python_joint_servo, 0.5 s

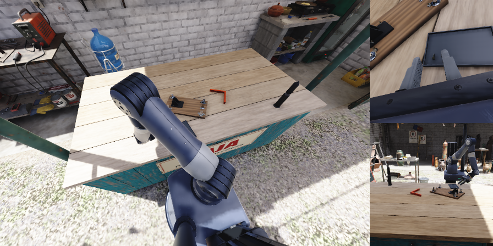R joints -39 55 102 -65 67 -24, 441 68 807, 36 -79 -50, -91 -42 0, 36. Torso joints 455. Base. Camera 9 132 1469, 54 -18 -82, -31 -95 0
arm.servo_j([-0.682, 0.966, 1.781, -1.135, 1.174, -0.417])
arm.gripper.move(0.036)
torso.move(0.455)
base.move(0.000, 0.000, 0.000)

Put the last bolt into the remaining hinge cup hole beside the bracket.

arm.servo_j([-0.639, 1.003, 1.726, -1.096, 1.197, -0.428])
arm.gripper.move(0.013)
